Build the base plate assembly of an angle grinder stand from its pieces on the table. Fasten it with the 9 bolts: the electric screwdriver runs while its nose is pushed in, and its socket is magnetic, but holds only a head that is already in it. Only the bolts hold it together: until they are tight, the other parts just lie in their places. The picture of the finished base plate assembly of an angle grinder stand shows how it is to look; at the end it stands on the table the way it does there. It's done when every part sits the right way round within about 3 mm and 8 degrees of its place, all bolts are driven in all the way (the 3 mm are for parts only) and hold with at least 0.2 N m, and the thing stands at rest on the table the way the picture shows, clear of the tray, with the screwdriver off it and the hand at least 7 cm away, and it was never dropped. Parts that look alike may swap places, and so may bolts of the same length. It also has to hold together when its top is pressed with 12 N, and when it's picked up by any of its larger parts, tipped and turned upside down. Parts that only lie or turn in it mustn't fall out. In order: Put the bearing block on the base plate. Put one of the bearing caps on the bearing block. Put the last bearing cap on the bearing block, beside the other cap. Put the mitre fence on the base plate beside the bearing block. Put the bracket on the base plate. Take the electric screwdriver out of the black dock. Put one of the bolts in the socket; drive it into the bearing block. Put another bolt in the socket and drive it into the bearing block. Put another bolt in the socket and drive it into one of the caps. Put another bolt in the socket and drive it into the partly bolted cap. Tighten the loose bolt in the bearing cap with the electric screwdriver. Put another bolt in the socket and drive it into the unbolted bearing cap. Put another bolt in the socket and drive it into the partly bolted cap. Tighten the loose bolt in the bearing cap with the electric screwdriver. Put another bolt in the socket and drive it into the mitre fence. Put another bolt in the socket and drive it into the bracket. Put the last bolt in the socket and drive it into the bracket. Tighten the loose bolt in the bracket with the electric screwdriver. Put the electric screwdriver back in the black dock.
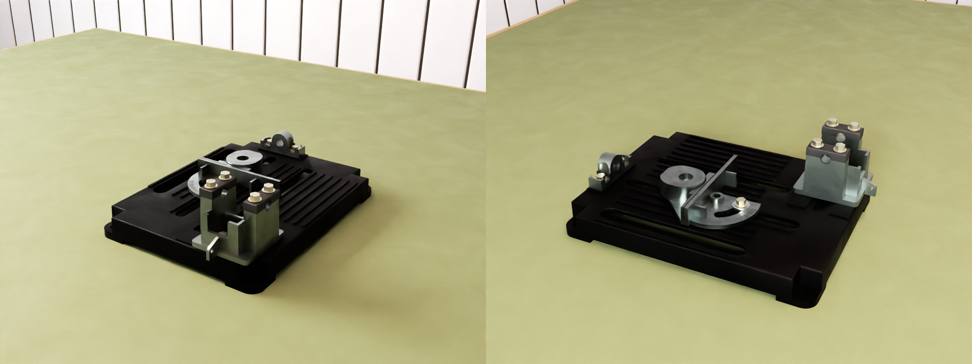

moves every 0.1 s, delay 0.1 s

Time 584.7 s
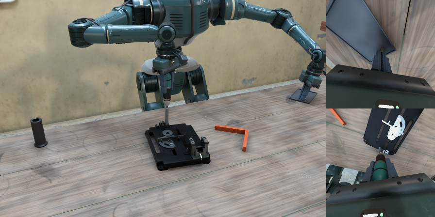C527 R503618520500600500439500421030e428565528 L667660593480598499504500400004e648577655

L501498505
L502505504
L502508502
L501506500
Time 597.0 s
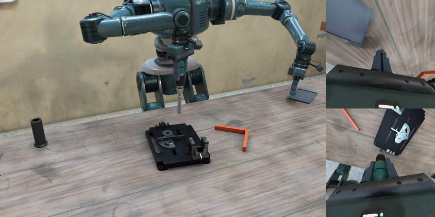C527 R518605524501600500439501421030e440560522 L648650583480597484459477412004e648568659

R546482512 L459492476481529506500
R546482512 L458492476480528505500
R546482512 L456493477478526505500
R546483512 L455493476477525504500
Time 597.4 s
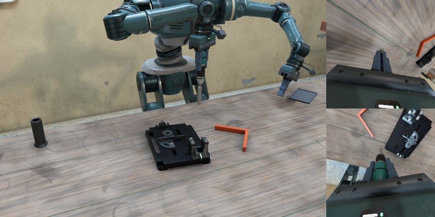C527 R540597529500600500439501421030e466555517 L628647571460586468430449450004e648572658

R546485512 L455492475476525502500
R543488511 L455492474475524501500
R539491509 L455493474474523501500
R531495507 L454494475473521500500
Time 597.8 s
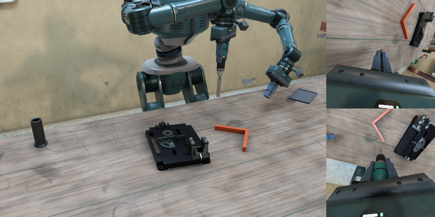C527 R558592534500600501439501421030e485551519 L609644560445571457422438498004e646582655

R520498505 L454495475472519499500
R510499502 L454494475470518499500
L456492476470517498500
L459492478469515497500
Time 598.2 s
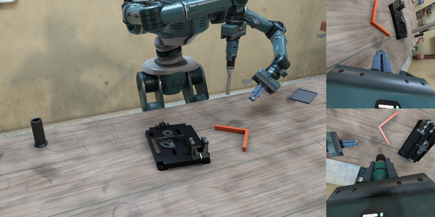C527 R564591535501600500439501421030e491551521 L590641549432552447427448544004e641596650

L461492479468514496500
L464492480468512496500
L466492480469510496500
L469493481472508496500
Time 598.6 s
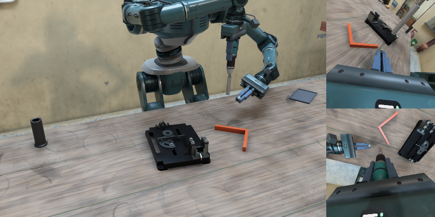C527 R564591535501600500439501421030e491551521 L576638541425532442434475571004e634608647

L473495483477505497500
L478496486484503498500
L486498491491502498500
L493499495496501499500
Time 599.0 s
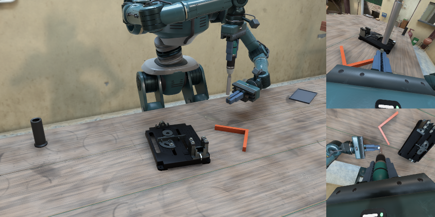C527 R564592535501600500439501421030e491551521 L564635534422517440440501580004e622621641

hold
L499500500
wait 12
R500501501
R500504501
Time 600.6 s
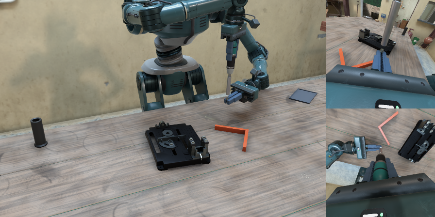C527 R564592535501600500439501421030e491551521 L564635534421517440440502580004e621621640

R500507500
R500508500
R500508500
R500508500
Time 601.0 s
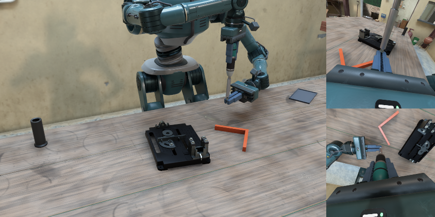C527 R564594535501600500439501421030e491552521 L564635534421517440440502580004e621621640

R500507500 L500499500
R500507500 L500497500499500500500
R499506500
R499505500
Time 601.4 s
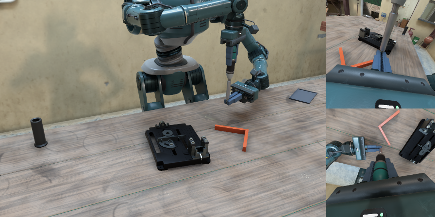C527 R564597535501600500439501421030e490553520 L564636534422517440440502580004e622621640

hold
R500502500
R500500500
R500498500
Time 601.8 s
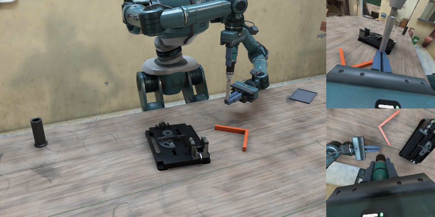C527 R564597535501600500439501421030e490553520 L564636534422517440440502580004e622621640

hold
R500500500 L500499500
hold
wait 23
L500500500500500500514
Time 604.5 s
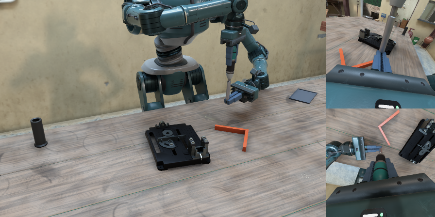C527 R564596535501600500439501421030e490553520 L564636534422517440440502580004e622621640

L500500500500500500506
hold
hold
R500498501 L501500501
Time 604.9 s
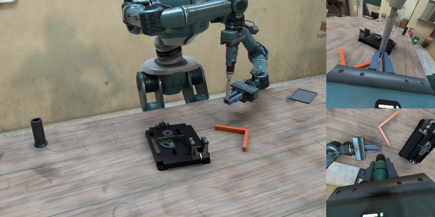C527 R564597535501600500439501421030e490553520 L564635534422517440440502580011e622621640

R500496500 L503499503
R498493500 L506495505
R492490498 L511487507
R483490495 L515476509
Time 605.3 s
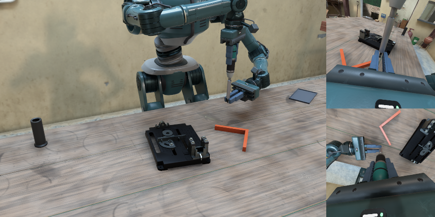C527 R564595535503600502439503421030e490553520 L565634535421517440440502580011e622620641

R471493493 L516464509501500500500
R463496491 L515457508504500498500
R457499489 L515454507507499496500
R454502489 L516455508510499494500
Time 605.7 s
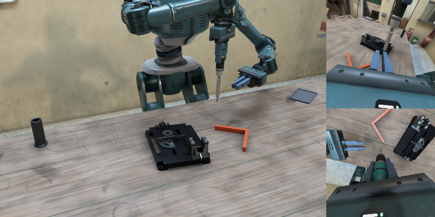C527 R551593532501600500439501421030e480552518 L572618538422521441440500580009e631612644

R452505489e450503499 L519458509513498493500
R451506488 L522460509516497491500e526454495
R451508488 L525462509518496489500
R452509489 L529464510520496488500
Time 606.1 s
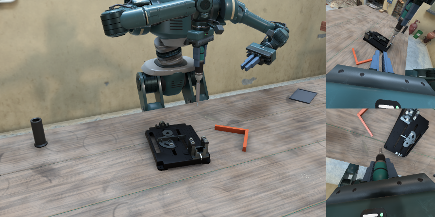C527 R528596526501600500439501421030e454554518 L582598542430545445435491576009e646588642

R452512489 L534470511522494487500
R453512489 L538474511523493485500
R453514488 L541481512524491483500
R456515489 L542487513525490482500
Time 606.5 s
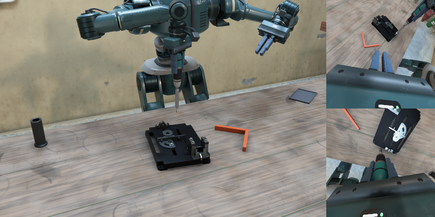C527 R510601523501600500439501421030e438557523 L595588547445571456427484566009e649579638

R463515490 L542496514525489481500
R472515492 L541504514524489480500
R482511495 L537512513523488479500
R490506497 L532517512520489480500e500484484
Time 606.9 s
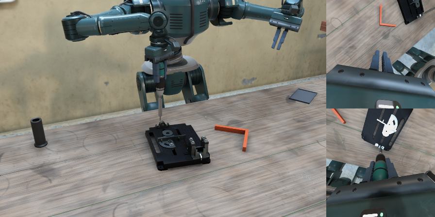C527 R495608519501600500439501421030e421561533 L615588553478596482411488544009e650571625

L525519509516491483500e500484490
L519518507512493486500e500488493
L511514504507496492500
L506509502504498496500e500497499
